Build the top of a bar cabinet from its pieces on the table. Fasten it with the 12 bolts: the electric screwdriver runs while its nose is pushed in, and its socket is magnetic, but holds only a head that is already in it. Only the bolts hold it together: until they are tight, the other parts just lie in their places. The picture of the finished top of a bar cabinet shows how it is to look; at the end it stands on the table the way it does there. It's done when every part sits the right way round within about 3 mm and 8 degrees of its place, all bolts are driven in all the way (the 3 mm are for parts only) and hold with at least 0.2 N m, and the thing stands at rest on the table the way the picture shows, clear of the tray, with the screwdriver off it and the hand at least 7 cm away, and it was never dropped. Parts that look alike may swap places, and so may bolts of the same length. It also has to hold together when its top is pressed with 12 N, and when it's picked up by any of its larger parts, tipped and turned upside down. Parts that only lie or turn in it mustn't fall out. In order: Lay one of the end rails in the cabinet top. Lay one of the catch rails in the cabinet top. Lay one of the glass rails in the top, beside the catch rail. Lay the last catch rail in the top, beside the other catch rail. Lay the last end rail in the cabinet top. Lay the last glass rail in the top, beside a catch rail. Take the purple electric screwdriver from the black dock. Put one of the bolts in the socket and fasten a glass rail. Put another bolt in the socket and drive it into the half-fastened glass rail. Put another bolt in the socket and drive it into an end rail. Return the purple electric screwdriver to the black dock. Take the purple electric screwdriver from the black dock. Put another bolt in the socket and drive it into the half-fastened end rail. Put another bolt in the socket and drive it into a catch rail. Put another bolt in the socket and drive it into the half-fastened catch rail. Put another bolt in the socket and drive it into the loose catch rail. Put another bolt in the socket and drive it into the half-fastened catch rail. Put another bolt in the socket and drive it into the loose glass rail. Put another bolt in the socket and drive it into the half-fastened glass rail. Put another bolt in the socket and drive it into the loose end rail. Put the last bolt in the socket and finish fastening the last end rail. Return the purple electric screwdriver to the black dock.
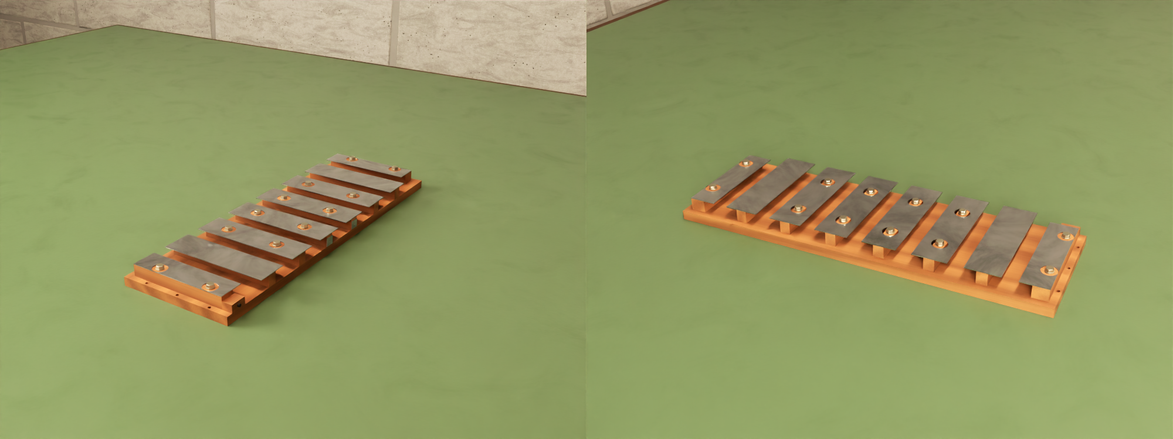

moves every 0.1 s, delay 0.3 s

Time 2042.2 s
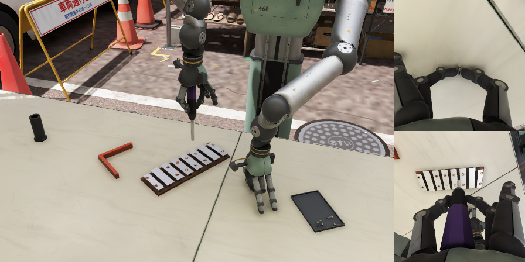C533 R496648506500600500576500566022t500478644i523587642m500517645r477578645e457545563 L544702469495600497467501594004t500511629i523398629m500490631r477400632e605607510

Lt500499499m500502498r500497498
L502501501t500498498i500504504m500505497r500499500
L502499501i500506505r500502502
L501496501i500506505m500504498r500505504
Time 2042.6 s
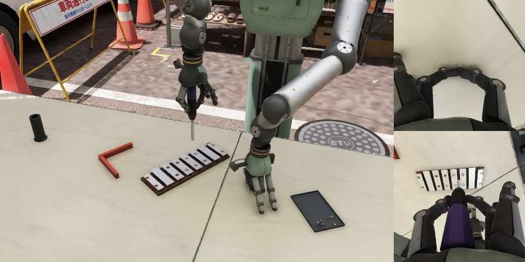C533 R496648507500600500576500566022t500478644i523587642m500517645r477578645e457545563 L544702468495600497467501594000t500508629i523398629m500494631r477400632e605607510

L501492502i500506504r500505504
L502486502t500497498i500506505m500506497r500506504
L502484501t500496498i500507505r500506505
L501485501i500507504m500507496r500507505
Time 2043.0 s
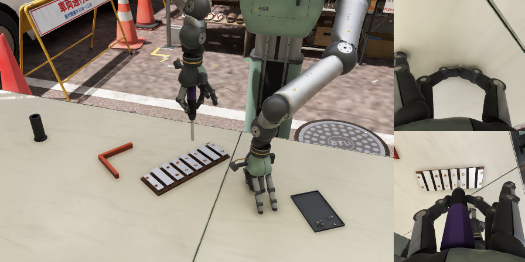C533 R496648506500600500576500566022t500478644i523587642m500517645r477578645e457545563 L544701468495600498467500594000t500509628i523404635m500494630r477403634e606606509

L501490502i500505503r500507504
Li500506503r500505503
Li500507504r500505503
Lr500507504
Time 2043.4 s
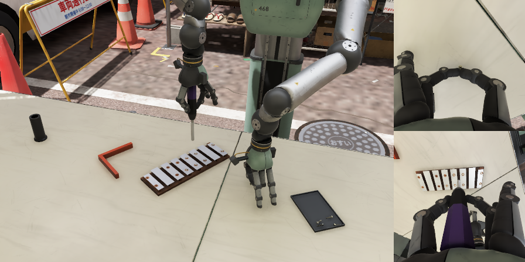C533 R496648506500600500576500566022t500478644i523587642m500517645r477578645e457545563 L544696468494600498467500594000t500509629i523412640m500495630r477411640e608604508

Li500505503r500505503
hold
Lr500502501
Lr500501500
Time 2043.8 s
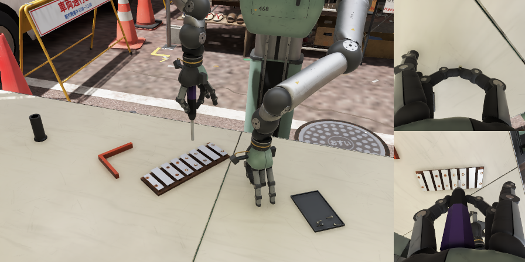C533 R496648506500600500576500566022t500478644i523587642m500517645r477578645e457545563 L544696468494600498467500594000t500509629i523418644m500495630r477417643e608604508

Li500500499
Lr500501500
Li500501500r500503501
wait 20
Lm500506497
hold
hold
hold
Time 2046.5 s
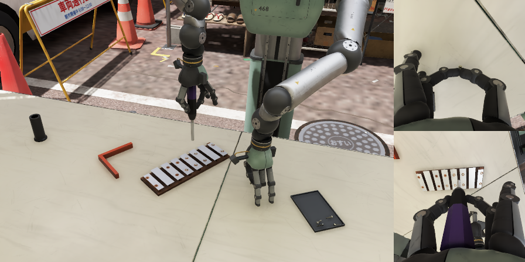C533 R496648506500600500576500566022t500478644i523587642m500517645r477578645e457545563 L544696468494600498467500594000t500509629i523422645m500495630r477422645e608604508

Lm500505497
hold
Lt500497498
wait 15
Rt500524489
hold
R503498500 L502496502500500501500
R506497498 L502492502500500502500
R511496495 L503487502500502508500
R517496491501501500500 L504483503500504516500
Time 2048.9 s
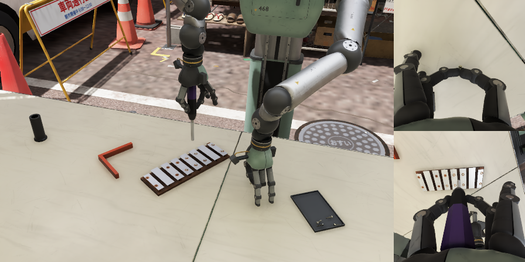C533 R496648506500600500576500566022t500478644i523587642m500517645r477578645e457545563 L544696468494600498467500594000t500509629i523422645m500495630r477422645e608604508

R522495487501502500500 L506483504499505526500e571516497
R524494485 L507485505498507535500
R525494485500502500500 L507488506497508541500
R525496486 L506491507496507544500
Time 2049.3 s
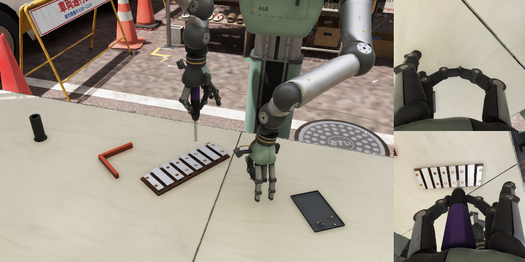C533 R501647503500600501576499565022t500478644i523587642m500518645r477578645e462544557 L544690469477597498471495596000t500509629i523422645m500495630r477422645e629608506

R524496485500502500500 L505494506494507546500
R524495484 L505497505492506546500
R524495484500501500500 L504500504492503542500e510531530
R524495483501502500500 L504502504493502538500t500496498
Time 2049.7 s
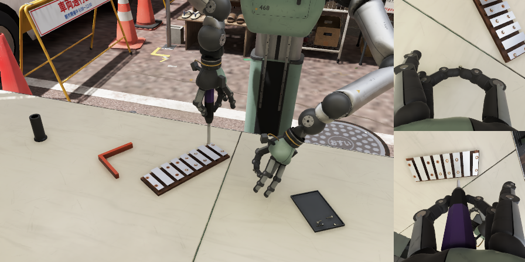C533 R512646496500600501578499563022t500478644i523587642m500518645r477578645e471545550 L545685472426567498487489599000t500509629i523422645m500495630r477422645e660623519

R524495484 L503502504494501530500
R524495484500502500500e528500486 L501502504496500520500
R525495485 L500501504497500512500
R526495485500501500500
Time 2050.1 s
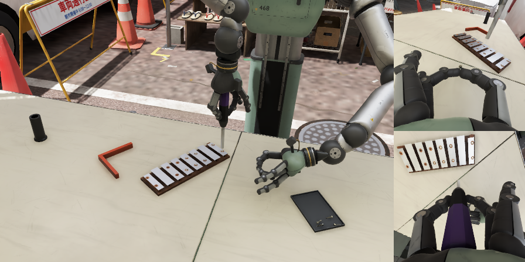C533 R521644490500600502579499561022t500478644i523587642m500518645r477578645e480545544 L546683473402520498497495600000t500508628i523422645m500495630r477422645e662632528

R527497485
R526500486
R524502486
R519503487
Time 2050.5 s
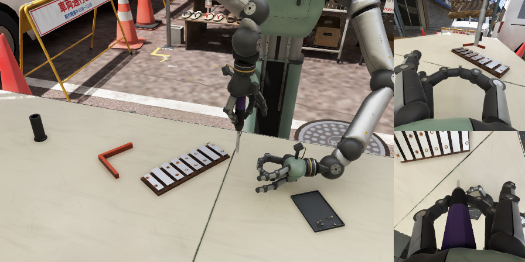C533 R533643482500600503581498559022t500478644i523587642m500518645r477578645e492546538 L547684474400500498498500600000t500508629i523422645m500495631r477422645e657637531

R515505490
R511505494
R507504498
R502503501
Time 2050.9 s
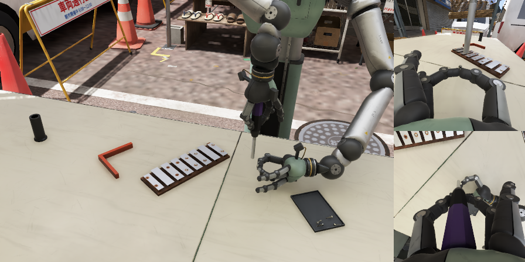C533 R545645475500600503581498559022t500478644i523587642m500517645r477578645e507550533 L547684474400500498498500600000t500508629i523422645m500495631r477422645e657637531

L499498501
hold
R499499502
L500499502
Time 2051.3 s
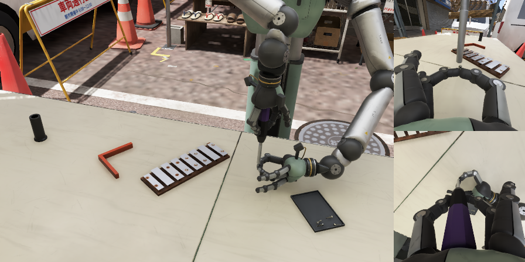C533 R547647474500600503581498559022t500478644i523587642m500518645r477578645e509552533 L547684474400500498498500600000t500508629i523422645m500495631r477422645e657637531

hold
hold
hold
hold
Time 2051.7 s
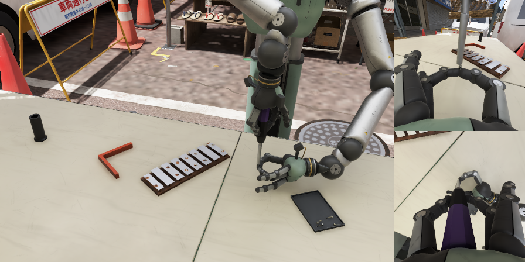C533 R547647474500600503581498559022t500478644i523587642m500518645r477578645e509552533 L547684474400500498498500600000t500508629i523422645m500495631r477422645e657637531

hold
hold
hold
hold
hold
hold
hold
hold
hold
hold
hold
hold
hold
hold
hold
hold
hold
hold
hold
hold
hold
hold
hold
hold
hold
hold
hold
hold
Lm500506497
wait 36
Lt500497498
hold
hold
hold
hold
hold
hold
hold
hold
hold
hold
hold
hold
hold
hold
hold
hold
hold
hold
hold
hold
R499498502500501500500
hold
Lm500506496
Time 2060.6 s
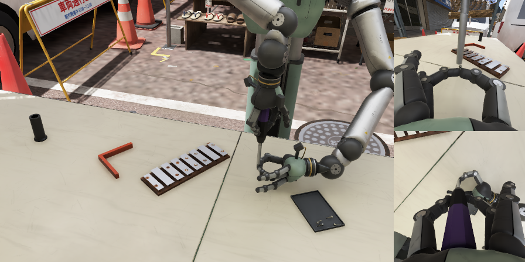C533 R547647474500600503581498559022t500478644i523587642m500518645r477578645e509552533 L547684474400500498498500600000t500508629i523422645m500495631r477422645e657637531

R500499503501500500500
hold
hold
hold
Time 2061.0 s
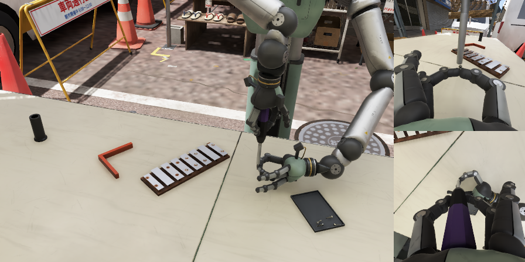C533 R547647474500600503581498559022t500478644i523587642m500518645r477578645e509552533 L547684474400500498498500600000t500508629i523422645m500495631r477422645e657637531

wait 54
R499499502
R499500502
R499501502
R499502501
R499502501
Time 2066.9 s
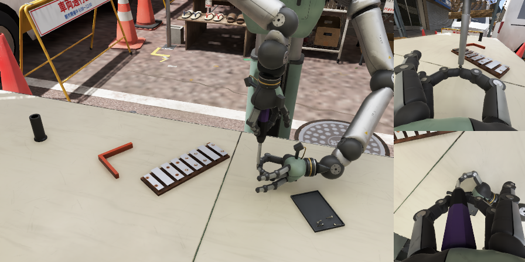C533 R547647474500600504581498559022t500478644i523587642m500518645r477578645e509552533 L547684474400500498498500600000t500508629i523422645m500495631r477422645e657637531

hold
hold
hold
Rt500523490
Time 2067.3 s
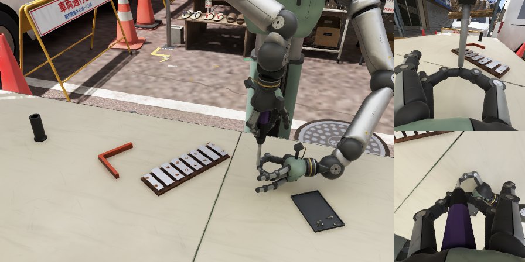C533 R547649474500600504581498559022t500478644i523587642m500518645r477578645e509553532 L547684474400500498498500600000t500508629i523422645m500495631r477422645e657637531

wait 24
R499498502
R499497502
R499496502
hold
hold
hold
hold
